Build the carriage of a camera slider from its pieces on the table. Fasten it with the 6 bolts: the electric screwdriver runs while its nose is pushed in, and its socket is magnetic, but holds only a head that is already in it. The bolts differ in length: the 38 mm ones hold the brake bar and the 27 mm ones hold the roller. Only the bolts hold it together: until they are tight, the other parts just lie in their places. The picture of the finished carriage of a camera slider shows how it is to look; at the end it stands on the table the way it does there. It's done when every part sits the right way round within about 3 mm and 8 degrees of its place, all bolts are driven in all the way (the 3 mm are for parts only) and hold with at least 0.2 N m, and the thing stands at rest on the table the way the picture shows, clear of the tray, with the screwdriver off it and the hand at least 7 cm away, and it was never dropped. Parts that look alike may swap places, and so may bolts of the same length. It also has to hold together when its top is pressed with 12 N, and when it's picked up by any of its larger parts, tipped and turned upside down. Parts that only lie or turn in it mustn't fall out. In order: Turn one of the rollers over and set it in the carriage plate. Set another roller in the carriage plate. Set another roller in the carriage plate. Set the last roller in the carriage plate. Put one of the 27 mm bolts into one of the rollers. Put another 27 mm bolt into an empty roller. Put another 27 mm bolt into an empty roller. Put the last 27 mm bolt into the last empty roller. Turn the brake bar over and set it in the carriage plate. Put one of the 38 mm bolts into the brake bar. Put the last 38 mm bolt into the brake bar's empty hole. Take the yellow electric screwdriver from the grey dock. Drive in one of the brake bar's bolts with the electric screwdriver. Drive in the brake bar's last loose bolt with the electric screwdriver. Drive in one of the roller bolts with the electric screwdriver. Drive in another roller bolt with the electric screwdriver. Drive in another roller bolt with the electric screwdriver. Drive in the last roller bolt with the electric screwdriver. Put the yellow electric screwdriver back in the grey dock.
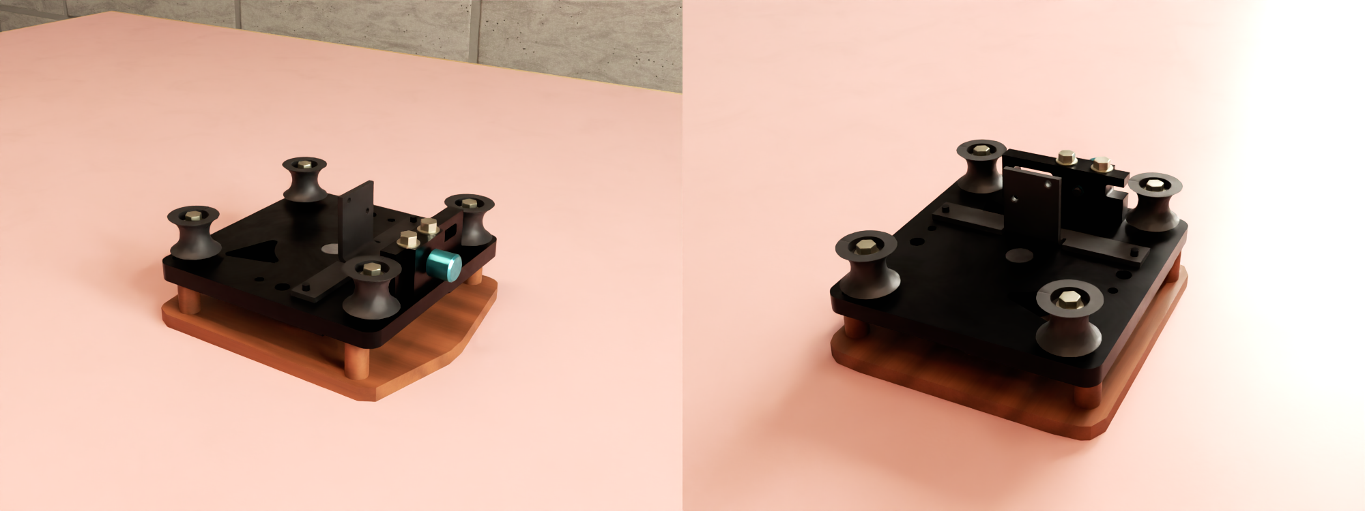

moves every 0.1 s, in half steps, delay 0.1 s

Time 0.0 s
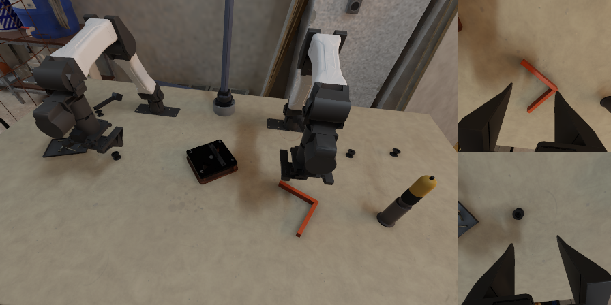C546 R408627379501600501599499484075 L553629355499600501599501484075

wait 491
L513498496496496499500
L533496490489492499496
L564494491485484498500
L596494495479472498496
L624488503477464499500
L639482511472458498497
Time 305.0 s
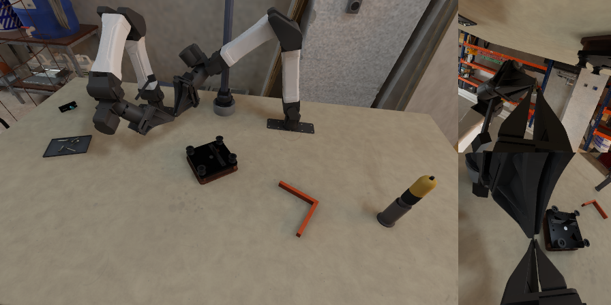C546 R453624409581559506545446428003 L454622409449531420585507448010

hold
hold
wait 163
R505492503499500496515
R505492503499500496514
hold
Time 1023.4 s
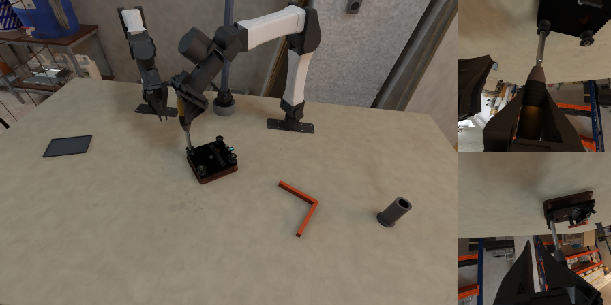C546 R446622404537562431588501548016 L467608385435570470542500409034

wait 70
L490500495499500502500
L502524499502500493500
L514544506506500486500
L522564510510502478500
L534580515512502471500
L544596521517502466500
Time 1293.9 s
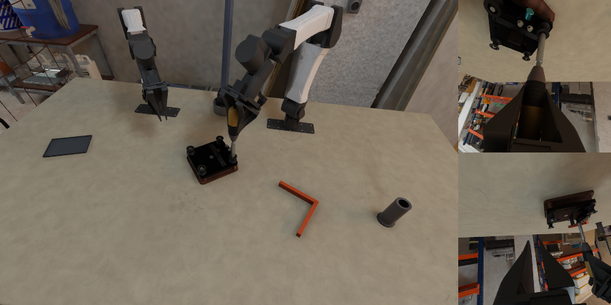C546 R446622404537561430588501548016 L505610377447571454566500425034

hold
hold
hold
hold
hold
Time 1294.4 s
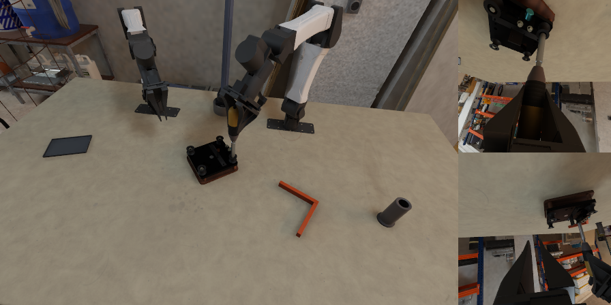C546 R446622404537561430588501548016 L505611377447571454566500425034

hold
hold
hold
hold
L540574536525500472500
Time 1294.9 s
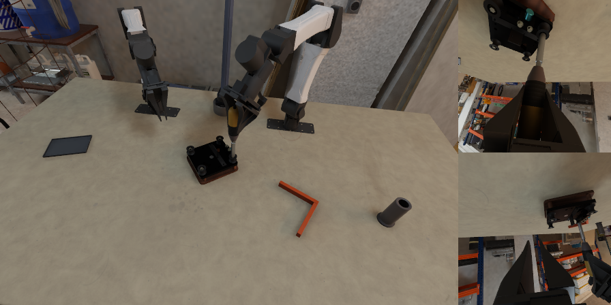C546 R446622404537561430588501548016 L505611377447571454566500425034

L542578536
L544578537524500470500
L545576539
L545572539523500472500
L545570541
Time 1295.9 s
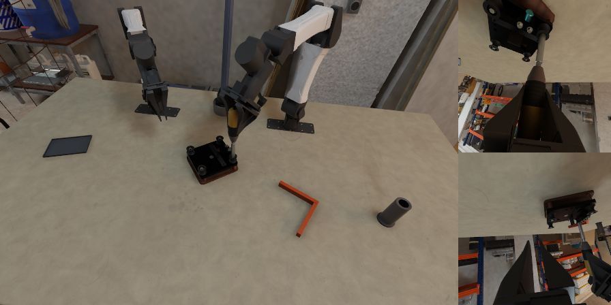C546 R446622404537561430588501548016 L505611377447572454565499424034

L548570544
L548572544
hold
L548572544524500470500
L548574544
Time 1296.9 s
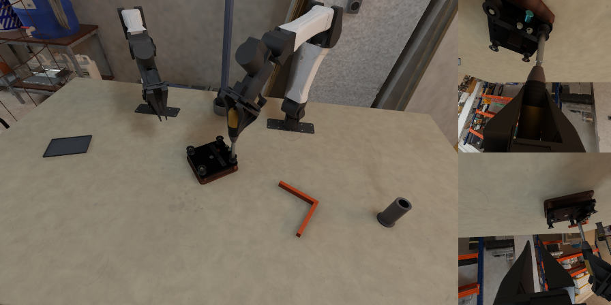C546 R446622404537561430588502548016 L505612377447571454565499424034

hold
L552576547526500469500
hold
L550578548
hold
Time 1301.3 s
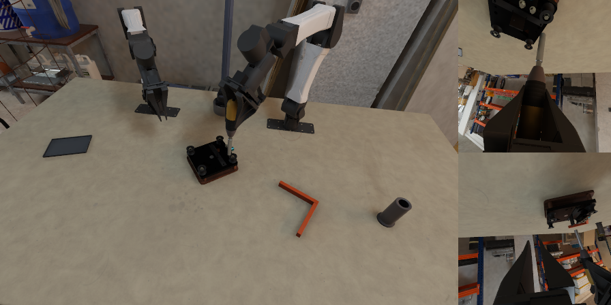C546 R446622404537561430588502548016 L503603375443565449565499424034

hold
hold
hold
hold
hold
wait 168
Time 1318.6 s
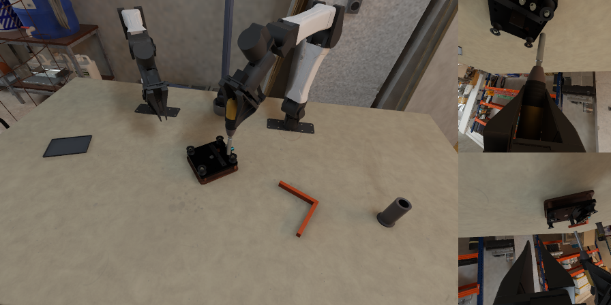C546 R446622404537561430588502548016 L503603374443564449565498424034

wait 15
L492454471487496512500
L505456455490488509500
L525452430490478507500
L548444400492468507500
L565436381492460507500
L579430370490454507500
L591430369490452507500
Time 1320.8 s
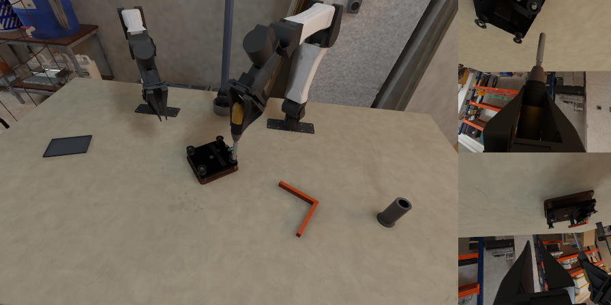C546 R446622404537561430588502548016 L508601366449565444573498432034

L600434372490452507500
L610438378491452505500
L617438382491452505500
L625440388491452505500
L632440394490452503500
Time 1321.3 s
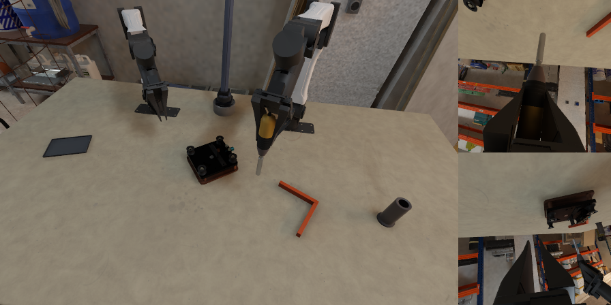C546 R446622404537561430588502548016 L525596347466566433588498453034

L638442403490454503500
L643444412490454503500
L648446421490454501500
L652448428490454501500
L655450440492454500500
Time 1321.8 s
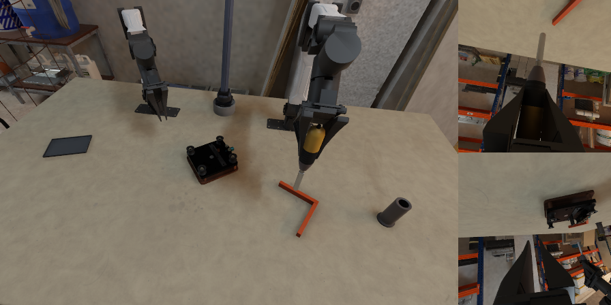C546 R446622404537561430588502548016 L548592333485566427597498478034

L658452447492456500500
L661452459492456500500
L664454468491456498500
L665456479491456498500
L664458485491456498500
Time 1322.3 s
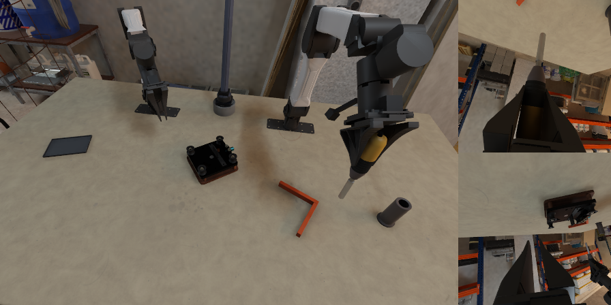C546 R446622404537561430588502548016 L575589325503568426600497502034

L664460491491458498500
L665462495489458497500
L665460495486458496500
L660454492481460493500
L642456494477466492500
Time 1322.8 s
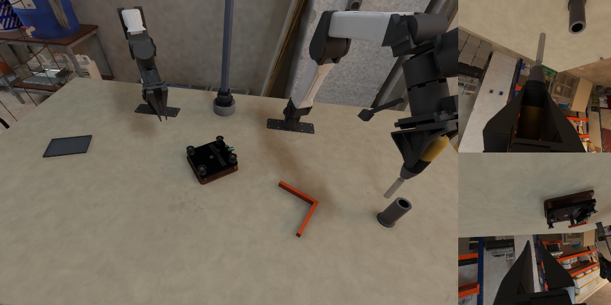C546 R446622404537561430588502548016 L601587325521568430597497525034

L616462499474472489500
L582480501476480490500
L551502495
L529514492481494491500
L515504487478498490500
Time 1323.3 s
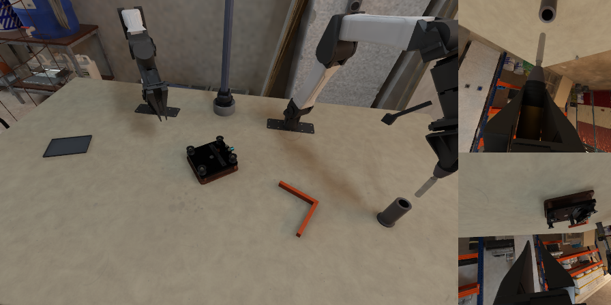C546 R446622404537561430588502548016 L620590328532567433591496540034

L514484477471500488500
L516470468464502484500
L515478466464502484500
L512498471469502486500
L509514474473502487500
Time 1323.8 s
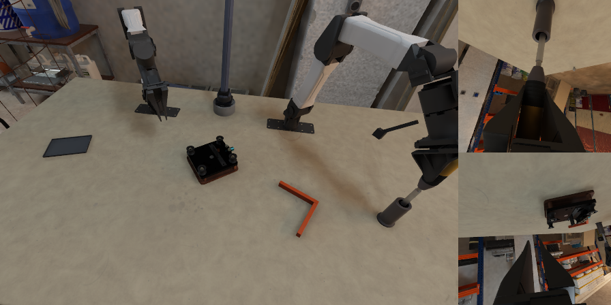C546 R446622404537561430588502548016 L621603329532569435591496541034

L508522477478502490500
L508512479
L510494476
L512490471476502488500
L514500469481502491500
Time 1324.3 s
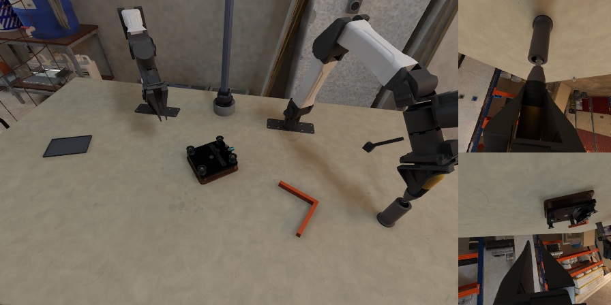C546 R446622404537561430588502548016 L620617330531571436591496540034

L512502469483502492500
L510502472
L510498472
L510498476
hold
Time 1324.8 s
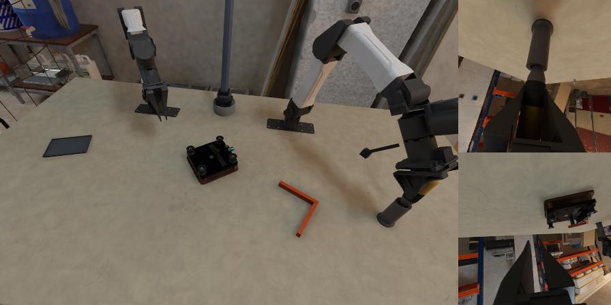C546 R446622404537561430588502548016 L621621329531569435591496540034

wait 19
L509482483490500495500
L506490492495500497500
L503494497498500499500
L502494499
L502494499499500498528
hold
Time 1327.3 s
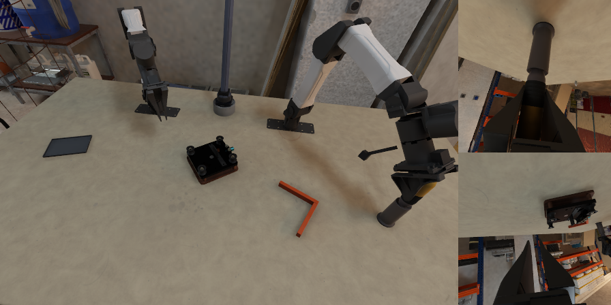C546 R446622404537561430588502548016 L620623329531569435592497540034

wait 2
L503494497498500499500
L505492496
L500492500
L487490514
L473490535
L462490561500500500500
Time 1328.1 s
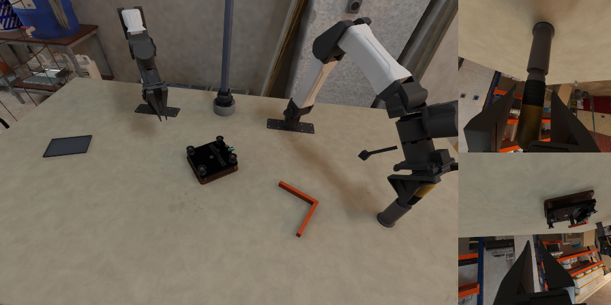C546 R446622404537561430588502548016 L620623329531569435592497540062

L453486583502498501500
L453474587
L455468582
L461474572500498500500
L469484559
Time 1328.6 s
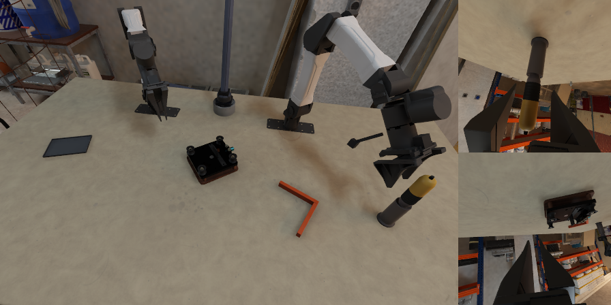C546 R446622404537561430588502548016 L614620340531569434592497540062

hold
L483502528
hold
hold
hold
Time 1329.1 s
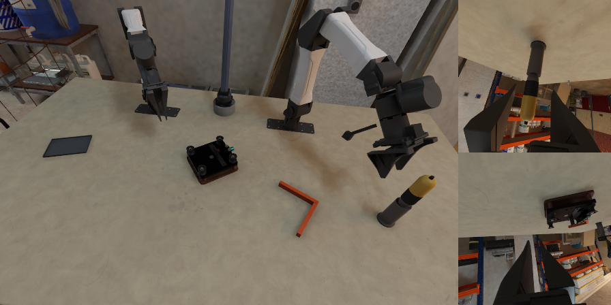C546 R446622404537561430588502548016 L612619345531569434592497540062

hold
hold
hold
hold
hold
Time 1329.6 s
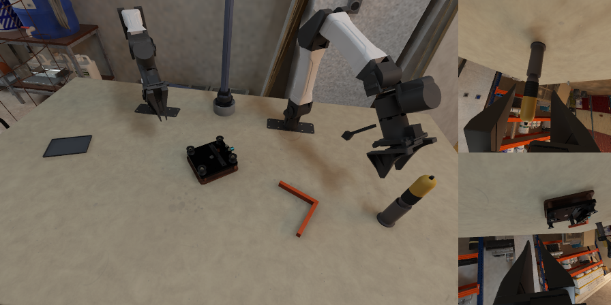C546 R446622404537561430588502548016 L612619345531569435592497540062

hold
hold
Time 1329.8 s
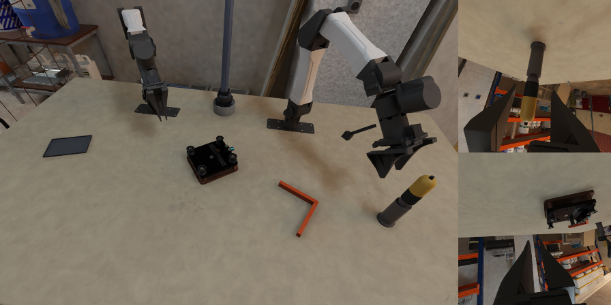C546 R446622404537561430588502548016 L612619345531569435592497540062

hold
hold
hold
hold
hold
hold
hold
hold
hold
hold
hold
hold
hold
hold
hold
hold
hold
hold
hold
hold
hold
hold
hold
hold
hold
hold
hold
hold
hold
hold
hold
hold
hold
hold
hold
hold
hold
hold
L493500511
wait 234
L495498510500498500500
done
